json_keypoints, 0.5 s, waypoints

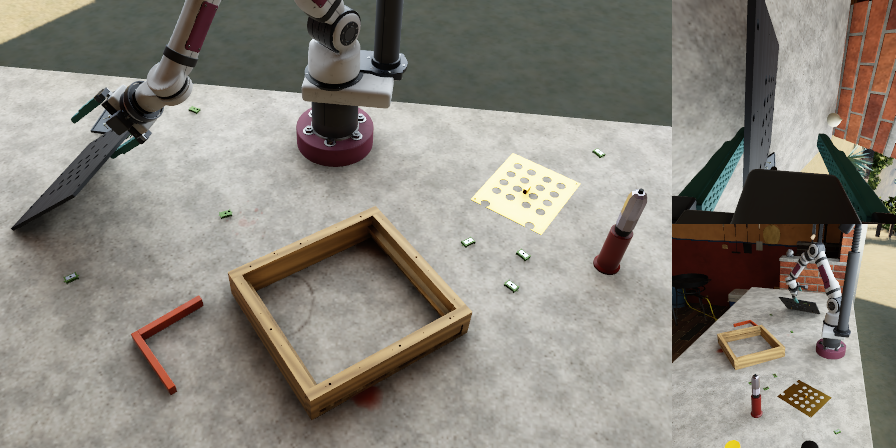R 254 -407 176, -14 -74 -65, -11 -64 76, 80. Camera 1135 170 966, -67 -10 -73, -15 99 0
{"arm": {"points": [271.0, -317.7, 254.5, 259.4, -374.9, 138.3, 248.2, -439.2, 214.1]}}

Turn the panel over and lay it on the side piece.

{"arm": {"points": [257.9, -401.8, 295.6, 253.4, -424.4, 167.6, 238.5, -507.1, 221.8]}}
